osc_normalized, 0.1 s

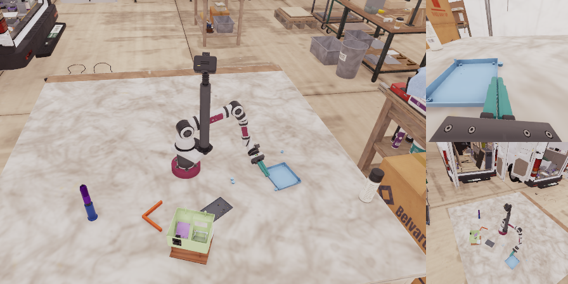R -226 416 22, 45 84 -30, 85 -50 -15, 1. Camera 1042 869 1292, -65 -43 -63, -57 82 3

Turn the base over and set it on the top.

[0.053, -0.035, 0.003, 0.006, 0.002, -0.013, 1.00]
